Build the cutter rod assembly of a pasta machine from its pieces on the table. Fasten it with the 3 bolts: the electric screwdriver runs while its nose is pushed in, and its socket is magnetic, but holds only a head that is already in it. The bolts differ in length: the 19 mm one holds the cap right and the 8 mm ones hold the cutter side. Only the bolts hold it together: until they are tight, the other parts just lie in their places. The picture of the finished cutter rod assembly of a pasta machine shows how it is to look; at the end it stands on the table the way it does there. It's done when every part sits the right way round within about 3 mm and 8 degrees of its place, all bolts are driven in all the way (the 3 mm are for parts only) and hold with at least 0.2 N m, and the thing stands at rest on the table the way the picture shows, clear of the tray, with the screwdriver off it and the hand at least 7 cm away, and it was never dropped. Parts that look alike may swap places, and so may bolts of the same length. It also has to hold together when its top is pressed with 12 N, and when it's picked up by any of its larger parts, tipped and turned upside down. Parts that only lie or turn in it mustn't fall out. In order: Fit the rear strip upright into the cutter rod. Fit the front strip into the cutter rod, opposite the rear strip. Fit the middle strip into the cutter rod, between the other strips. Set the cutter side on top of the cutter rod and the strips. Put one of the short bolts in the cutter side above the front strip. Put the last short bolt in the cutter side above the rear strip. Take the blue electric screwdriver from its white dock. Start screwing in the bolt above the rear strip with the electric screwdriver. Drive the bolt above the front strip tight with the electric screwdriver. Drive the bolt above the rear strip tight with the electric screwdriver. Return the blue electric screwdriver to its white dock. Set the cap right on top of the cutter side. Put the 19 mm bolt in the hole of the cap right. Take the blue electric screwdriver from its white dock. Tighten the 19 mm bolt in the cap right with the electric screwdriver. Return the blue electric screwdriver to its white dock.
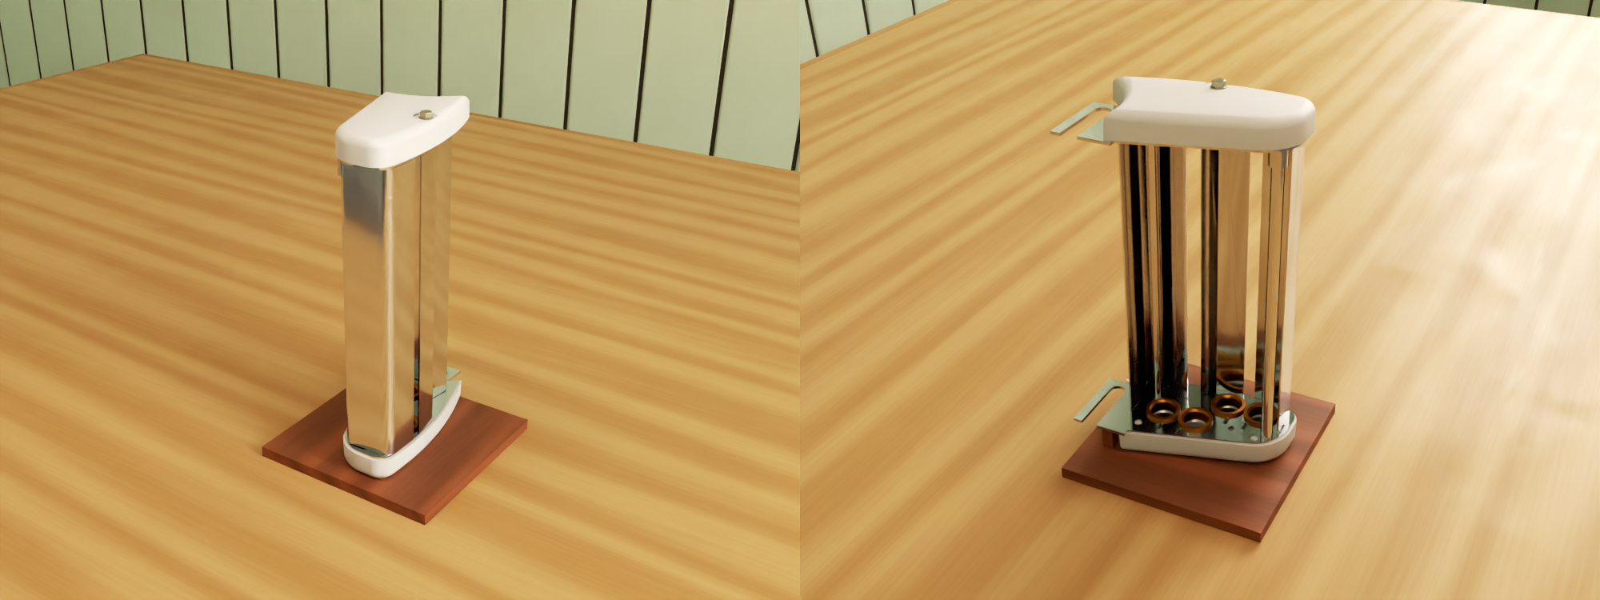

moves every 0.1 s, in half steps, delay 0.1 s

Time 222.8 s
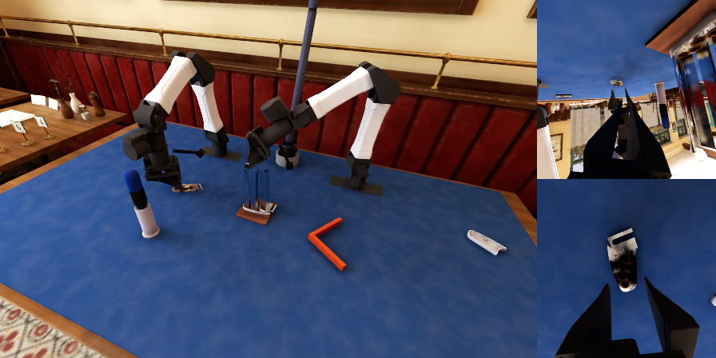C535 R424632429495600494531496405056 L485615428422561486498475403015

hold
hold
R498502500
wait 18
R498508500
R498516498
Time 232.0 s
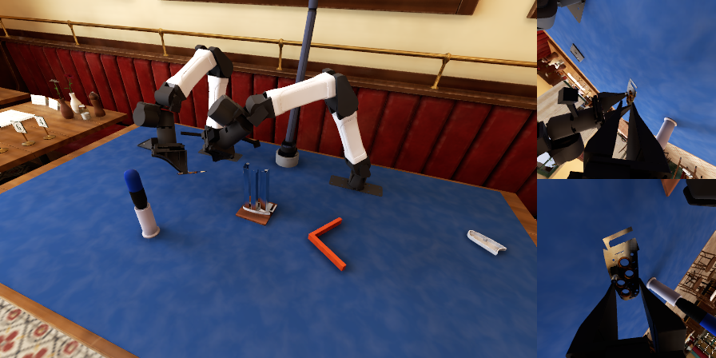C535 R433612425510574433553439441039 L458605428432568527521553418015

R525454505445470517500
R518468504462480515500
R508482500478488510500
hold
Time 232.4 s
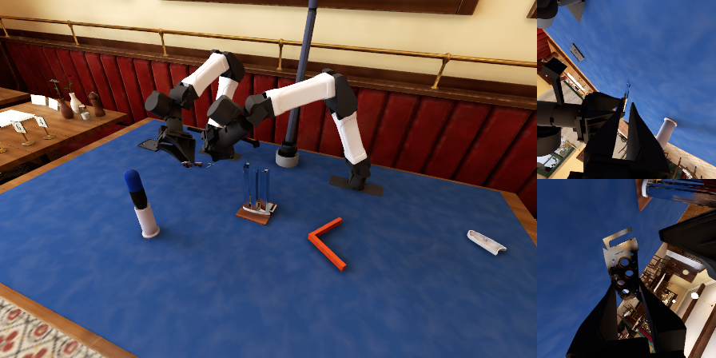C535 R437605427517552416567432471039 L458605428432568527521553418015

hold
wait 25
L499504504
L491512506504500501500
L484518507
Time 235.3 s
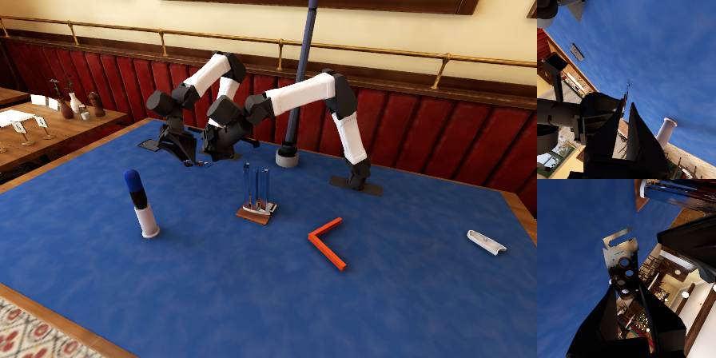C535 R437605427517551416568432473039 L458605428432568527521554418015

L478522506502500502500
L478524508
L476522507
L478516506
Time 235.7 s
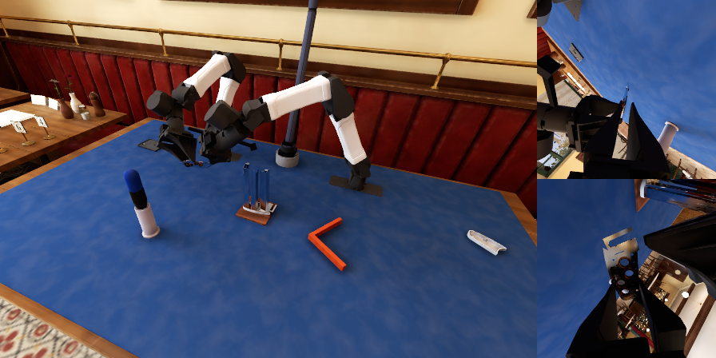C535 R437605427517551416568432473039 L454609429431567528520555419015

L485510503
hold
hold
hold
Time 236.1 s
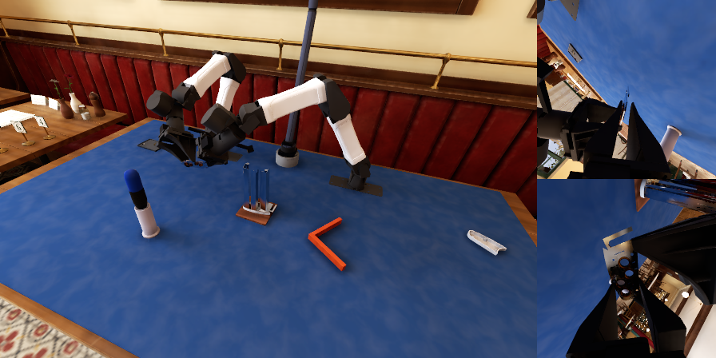C535 R437605427517551416568432473039 L453611430431567528520555419015

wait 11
L496500499500498500486
hold
hold
hold
hold
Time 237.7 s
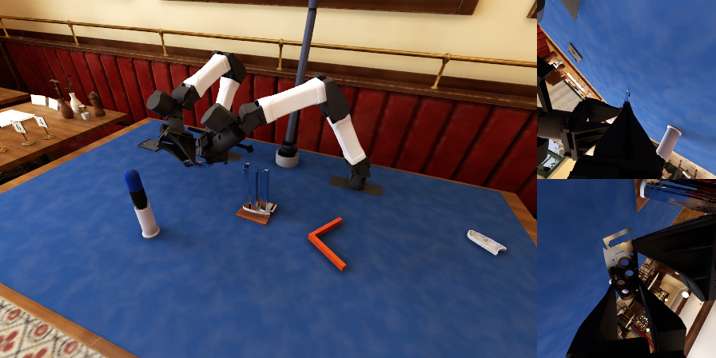C535 R437605427517551416568432473039 L452611430431567528520555419000

hold
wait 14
R500496498498500502514
R500496498498500502510
hold
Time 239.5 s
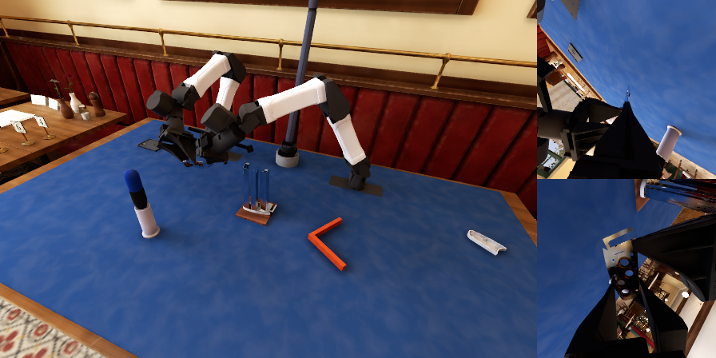C535 R438605427517551416568432473053 L452611430431567528520555419000

R498498498498500500500
hold
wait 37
R496490507500500500500 L500500498496500501500
R488476528502502500500 L507498495487504503500
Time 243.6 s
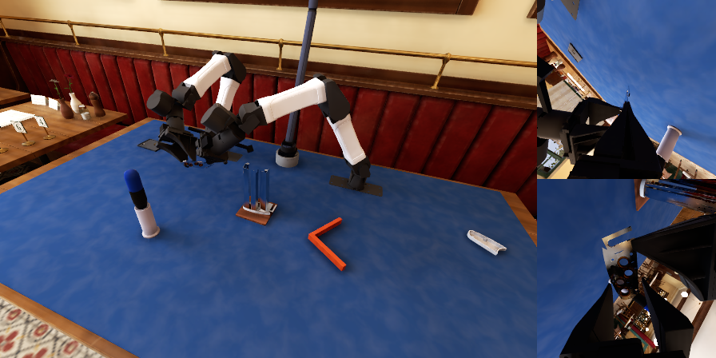C535 R437604427517551415568432473049 L452611430431567528520554419000

R470458537508514500500 L519490496474508507500
R444438525519538498500 L529474498463512511500
R442430496526542493500 L540460502450514514500
R474434458526518485500 L554452505436518515500
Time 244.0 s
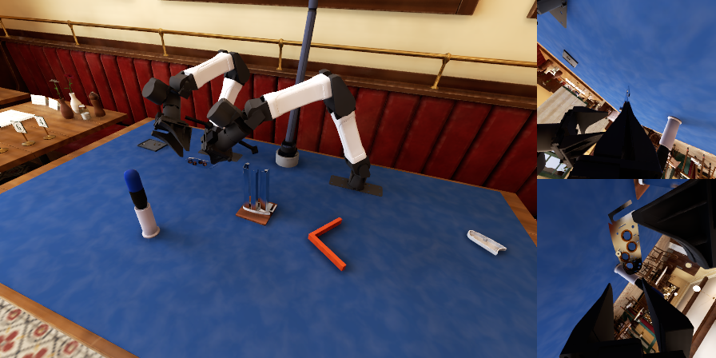C535 R429594430503558419561435456049 L458608430430569518513537408000

R520452431521486478500 L569448504427520516500
R556472416513460474500 L582446499423520515500
R579488414508446473495 L591444492421518514500
R591502417504440470500 L597444485420516512500
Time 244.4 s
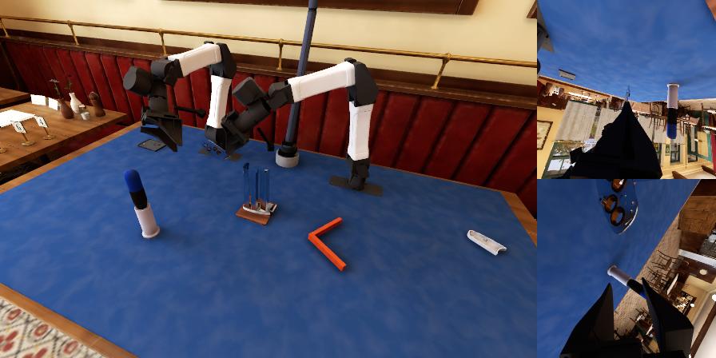C535 R435588416526563427559430460044 L473599430425565495499491400000

R598512422502440470495 L595448477421512508500
R604520430500442469500 L592454470419506506500
R609524439500444471495 L586458461419498506500
R611528449500448471500 L579460453420490504500
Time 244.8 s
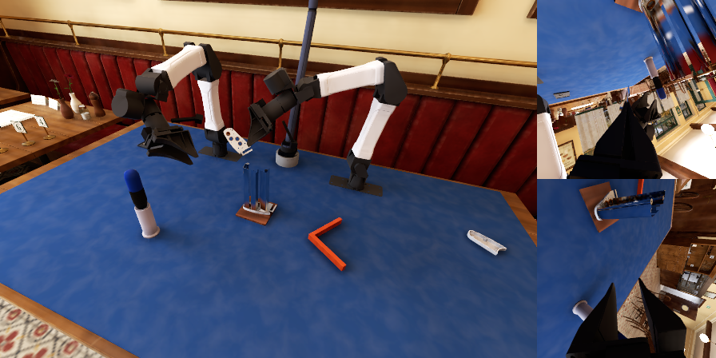C535 R454591401561555443556419482034 L490591425421553468495443418000

R613532458502450472495 L570462447422480502500
R614534464504456472500 L557468442425470499500
R614536474503460474495 L544476437433458498500
R615538487505464476500 L530486435441446500500
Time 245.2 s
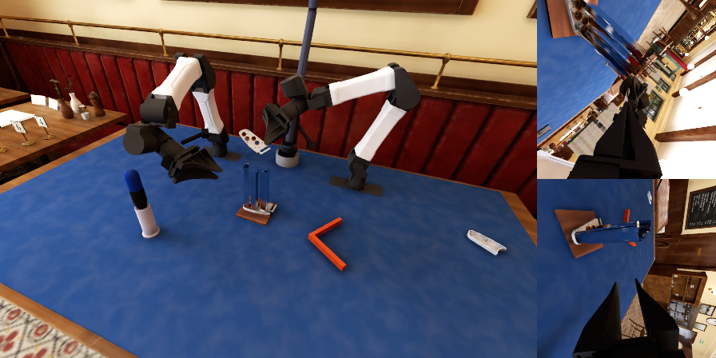C535 R474597394583543464545411496024 L501586414430530435505412453000

R604536499504470478495 L521498439451440500500
R582526507503480484500 L516512450462444498500
R561518511502488490495 L514522462474454499500
R545510511 L510526471484468499500
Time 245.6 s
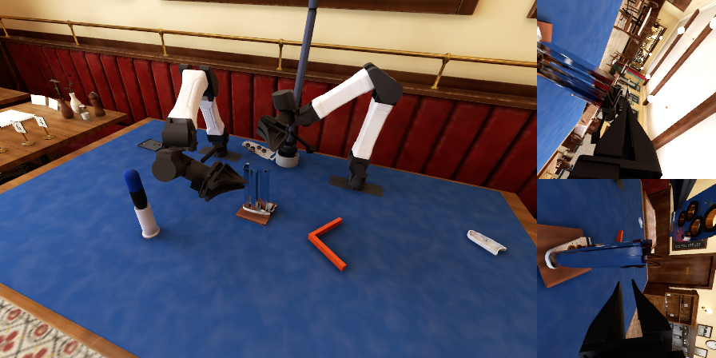C535 R491602394591535477536407500014 L504587405458511410515403482000

R531506508503498496496 L502524478490480500500
L496524479494488501500
R506498501500500498497 L493520482
L496512489
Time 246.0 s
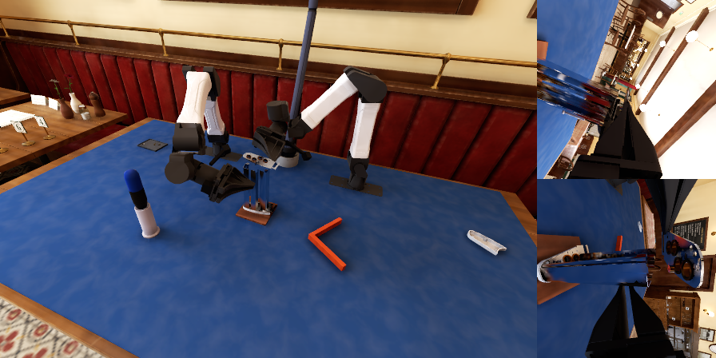C535 R495603395592534479535406499002 L504592401466507406516402487000

R500496500498500500497 L497504495
hold
hold
L498498500500500500500
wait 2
L500500500
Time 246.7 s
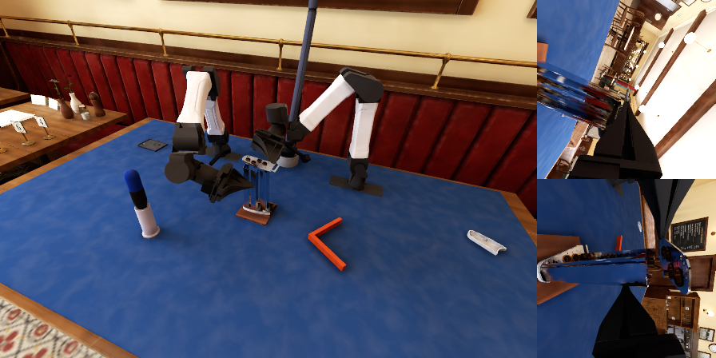C535 R495603395592534479535406500000 L504593400467506406516402488000

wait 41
L500504500501502496500
L500508498506506491500
L500510498506506489500
hold
hold
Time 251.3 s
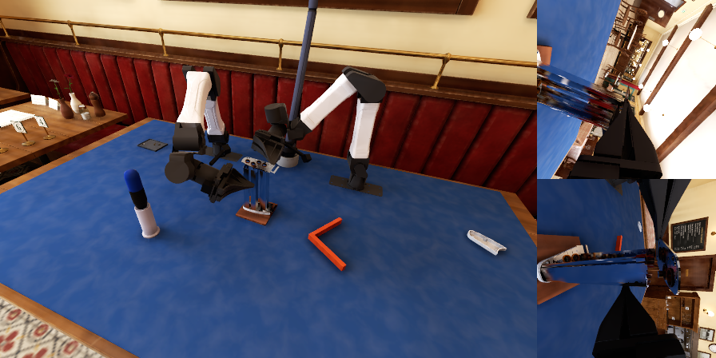C535 R495603395592534479535406500000 L504594400465510407510402485000

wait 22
L498502498
L498504498
hold
hold
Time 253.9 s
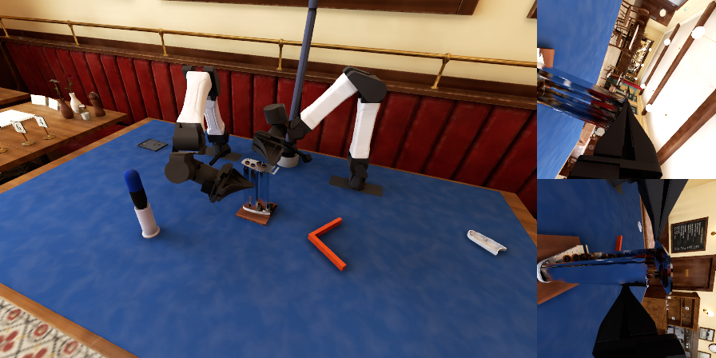C535 R495603395592534479535406500000 L504595400465511407509402485000

L500504500503500507500
L498504500504500509500
L498504500504500511500
L498504500502500509500
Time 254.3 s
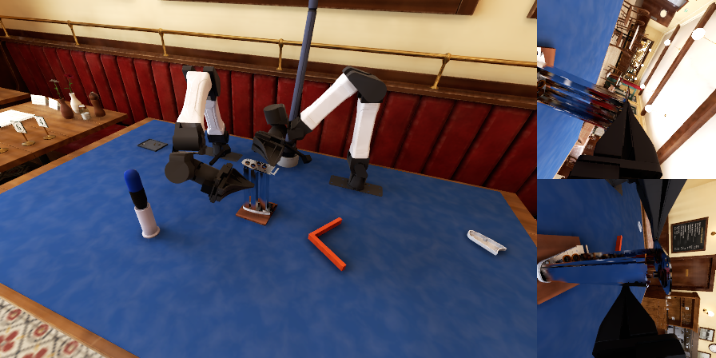C535 R495603395592534479535406500000 L504595400465511407512402484000

L498504500503500507500
hold
hold
hold
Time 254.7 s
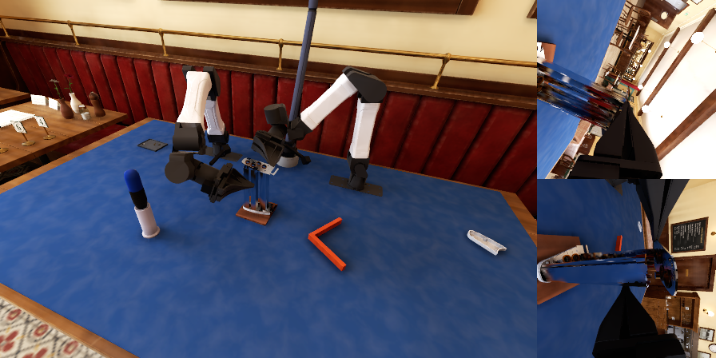C535 R495603395592534479535406500000 L504595400465510407516403483000

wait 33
L500504502
L499504504500500498500
L501506504
L503506505
L503506507
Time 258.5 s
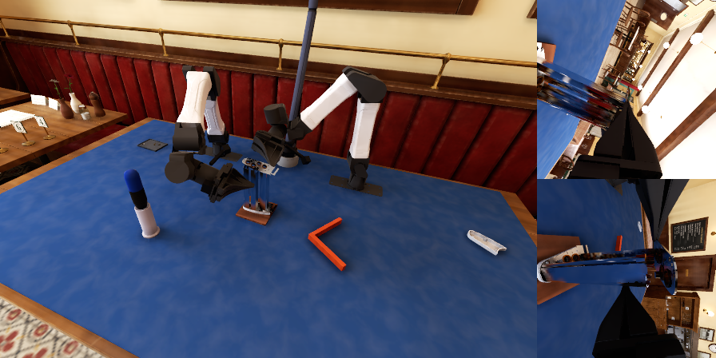C535 R495603395592534479535406500000 L504595401465510407516403483000

L503506507
L503504507
L503504505
L503504505
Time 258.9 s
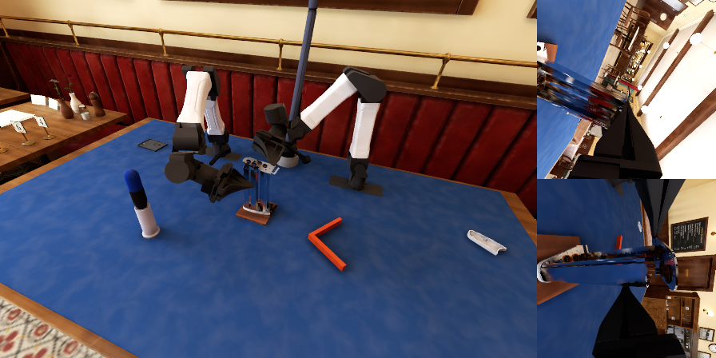C535 R495603395592534479535406500000 L504595402465510407516403483000

L503504505
hold
hold
hold
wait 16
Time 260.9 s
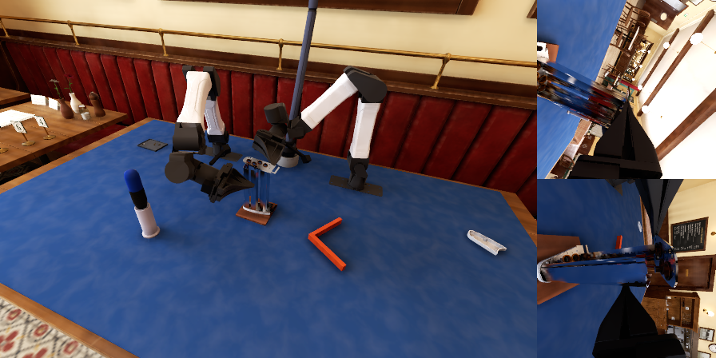C535 R495603395592534479535406500000 L504595402465510407516403483000

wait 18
L500504502
L497504504
hold
hold
hold
hold
hold
hold
hold
hold
hold
hold
hold
hold
hold
hold
hold
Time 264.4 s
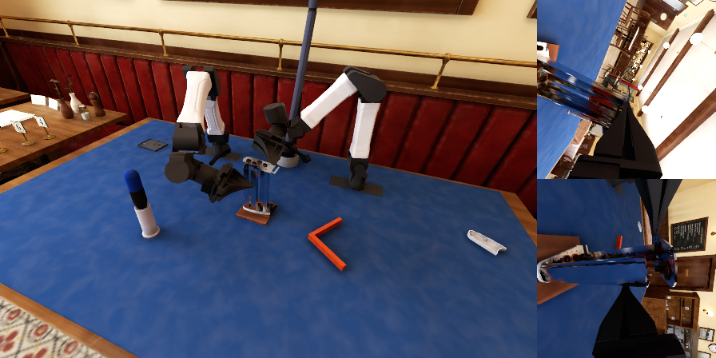C535 R495603395592534479535406500000 L504595403465511407515403483000

hold
hold
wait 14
L498504502500500500500
L498506500496500501500
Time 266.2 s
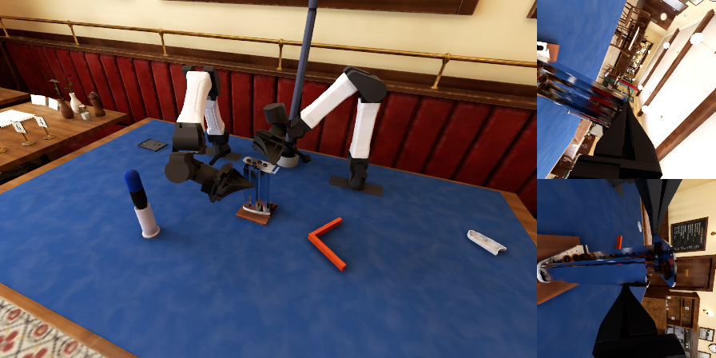C535 R495603395592534479535406500000 L504595403465510407515403483000

hold
L500504500496502499500
hold
hold
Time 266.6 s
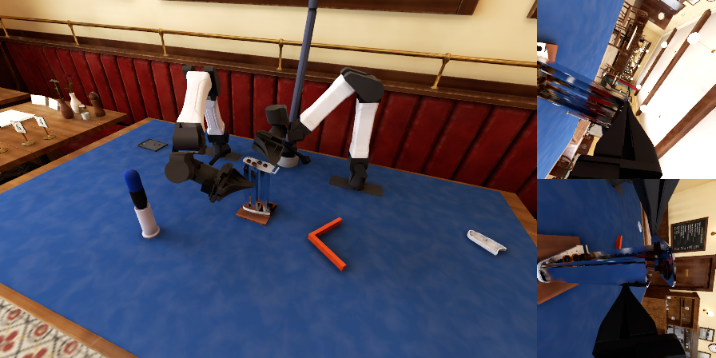C535 R495603395592534479535406500000 L504595402465508407516402486000

hold
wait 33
L498504500498500498500
R502498500 L498504500497500493500
R504500503 L498504500496500489500
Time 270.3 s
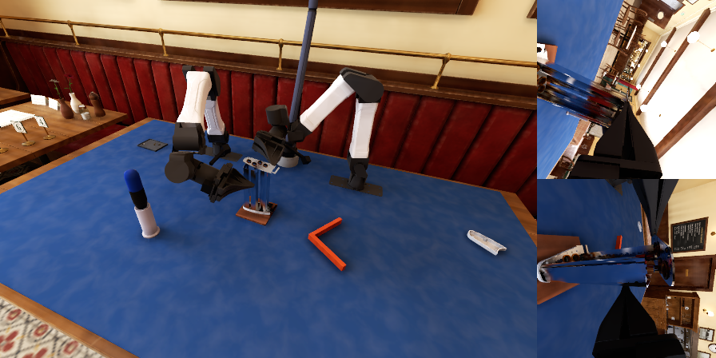C535 R495603395592534479535406500000 L504595402465508407514402487000

R503500505 L500504500495500487500
R503500507 L500506500495500487500
R503498505500498500500 L500506500495500487500
R503498505 L498506500495500487500
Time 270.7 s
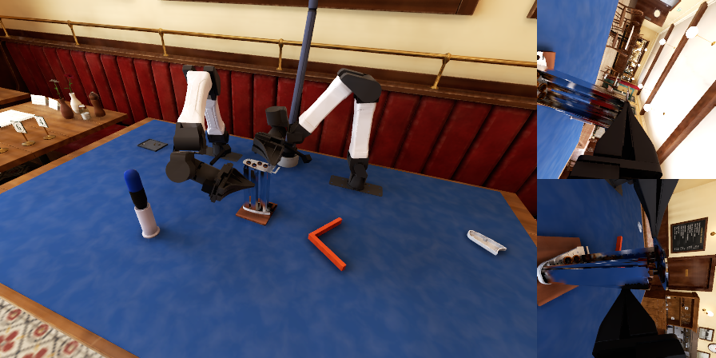C535 R495604396592534479535406500000 L504595402466507406507401490000

L498508500495500485500
R501500504 L498508500496500489500
R502500502 L500508500497500493500
hold
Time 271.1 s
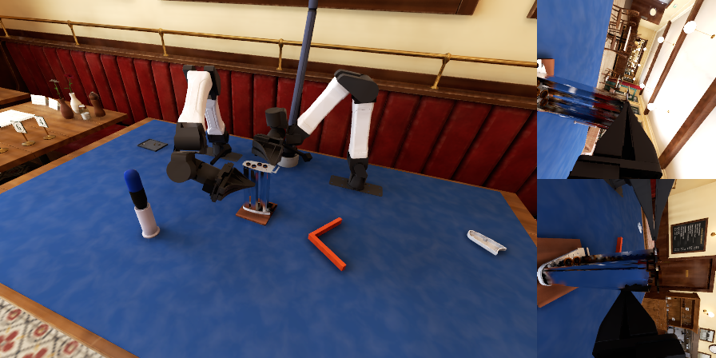C535 R496604397592534480535406500000 L504595402467506406501400494000

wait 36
L500508500501502496500
L498508500
L498508498
L496510497
L496510499501502496500
hold
L496508499500502492500
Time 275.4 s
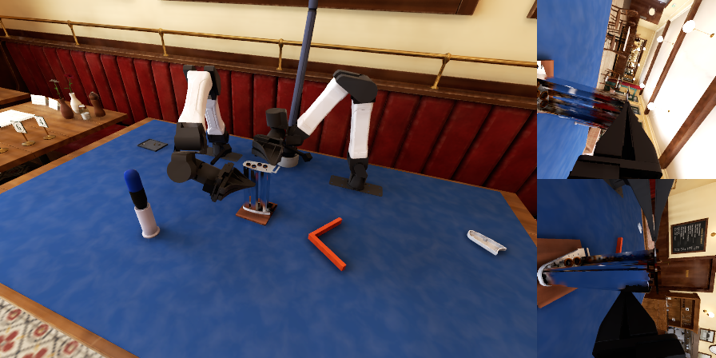C535 R496604397592534480535406500000 L504595402467506406500400494000

L496506499498502489500
L496506499498504489500
L496504499500504492500
hold
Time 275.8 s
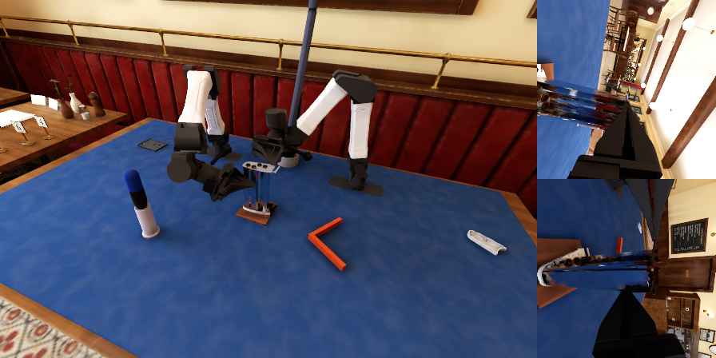C535 R496604397592534480535406500000 L504595402467506406496400495000

hold
hold
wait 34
L498508502502502498500
L498510502503502505500
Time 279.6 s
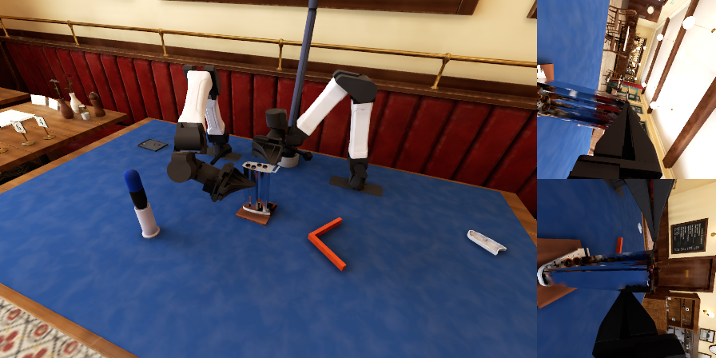C535 R496604397592534480535406500000 L504595402467506406496400495000

L498510500505502507500
hold
hold
hold
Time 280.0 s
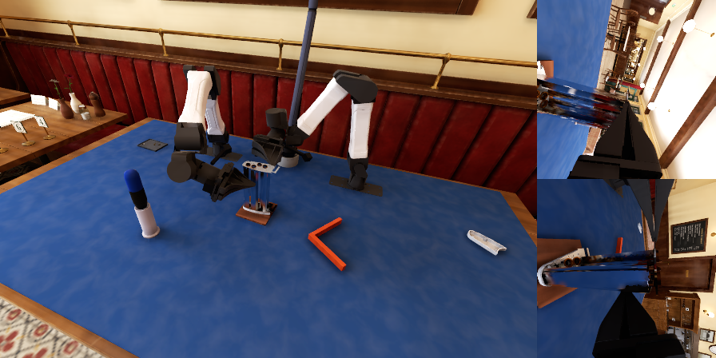C535 R496604397592534480535406500000 L504595402467506406500400494000

L498508500501502496500
L498508500499502494500
L498506500498502489500
L496504501498502489500
hold
L496504499499502494500
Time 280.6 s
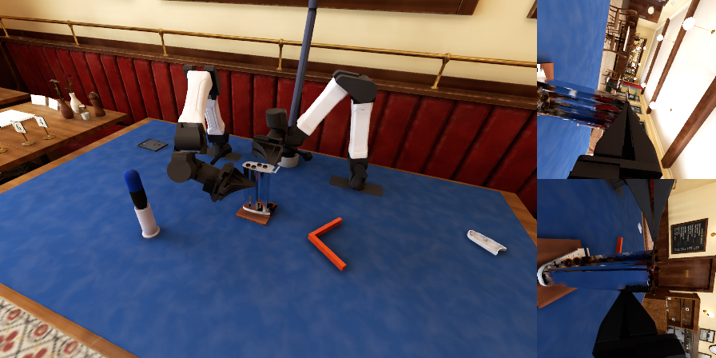C535 R496604397592534480535406500000 L504595402467506406496400495000

hold
hold
L498506502
hold
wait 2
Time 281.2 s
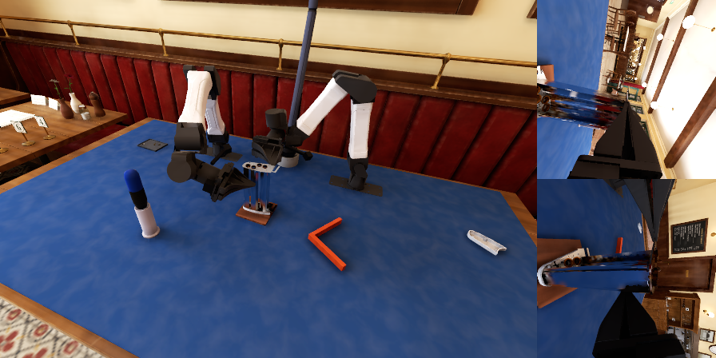C535 R496604397592534480535406500000 L504595402467506406494400496000

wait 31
L498506502
L499506504
hold
hold
hold
L500506502501502496500
L500506502499502494500
hold
L498506500
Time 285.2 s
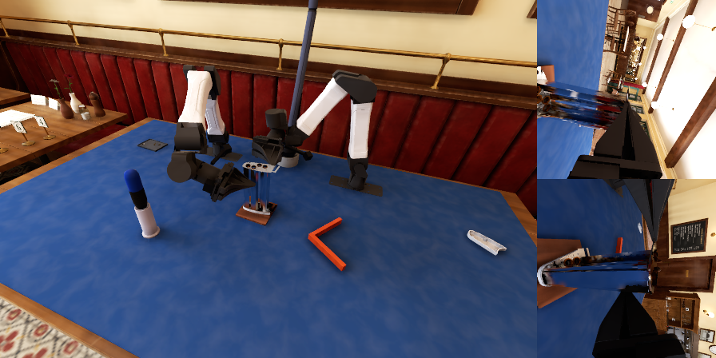C535 R496604397592534480535406500000 L504595402467506406493400496000

hold
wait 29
L498508502502500500500
L498508502504500503500
hold
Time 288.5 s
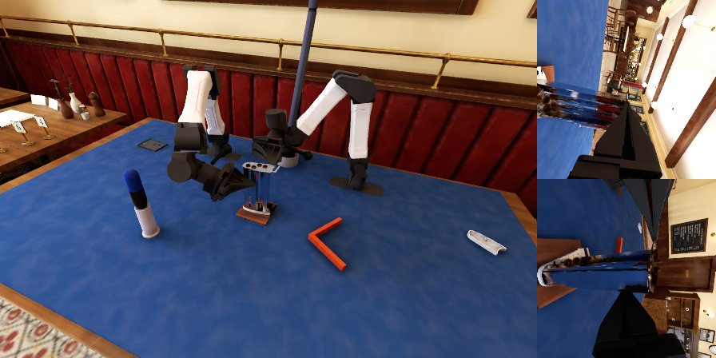C535 R496604397592534480535406500000 L504595402468506406495400496000

hold
L496508501
hold
L496508499501502496500
L498506500499504494500
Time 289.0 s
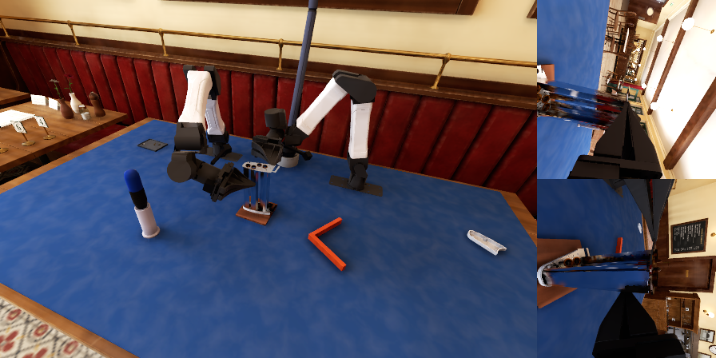C535 R496604397592534480535406500000 L504595402468506405495400495000

hold
hold
L496506501501502496500
hold
hold
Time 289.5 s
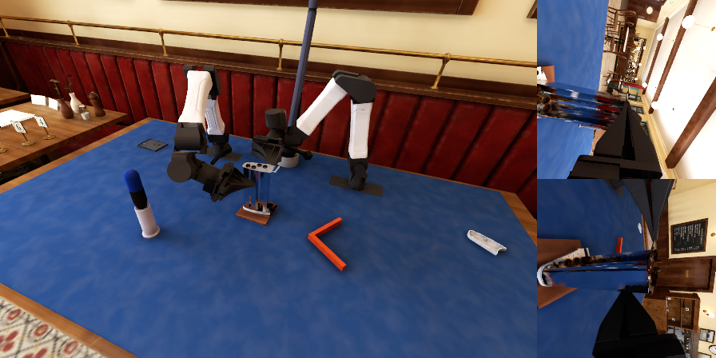C535 R496604397592534480535406500000 L504595402468506406493400496000

hold
hold
L498506500
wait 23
L496506501500502498500
L498508502502502502500
L498508502
hold
L495508503
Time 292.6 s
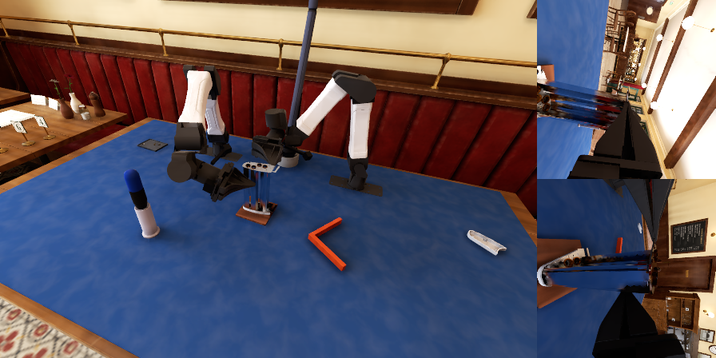C535 R496604397592534480535406500000 L504595402468506406495400496000

hold
L498506502
L498506502501502496500
L498504502501502494500
L498506502499502494500
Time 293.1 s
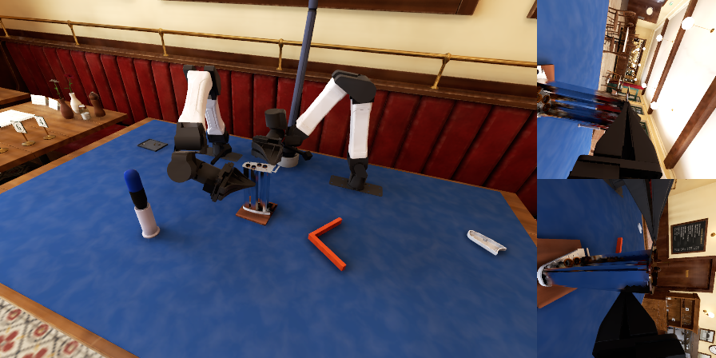C535 R496604397592534480535406500000 L504595403468506405494400496000

hold
L496506501501502496500
hold
hold
